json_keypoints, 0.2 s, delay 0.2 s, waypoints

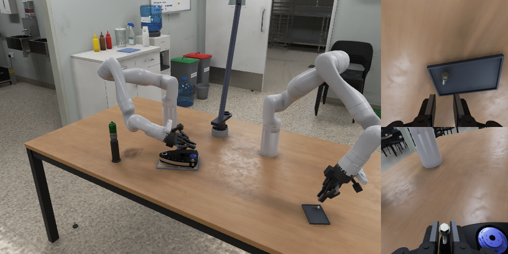R 337 6 82, -55 72 -42, 84 48 -26, 13. L 404 673 75, 13 -40 -91, 95 32 0, 22. Camera 1561 783 844, -77 -49 -42, -54 84 0
{"right": {"points": [402.4, -80.6, 132.6, 322.8, -1.7, 86.4, 350.9, 14.4, 77.8]}, "left": {"points": [387.9, 721.1, 183.7, 423.8, 679.6, 74.9, 383.8, 666.2, 75.0]}}

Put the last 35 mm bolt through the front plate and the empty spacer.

{"right": {"points": [385.4, -89.7, 135.7, 315.7, -4.9, 85.1, 341.8, 10.3, 83.6]}, "left": {"points": [387.8, 721.2, 183.9, 423.7, 679.7, 75.1, 383.6, 666.3, 75.2]}}
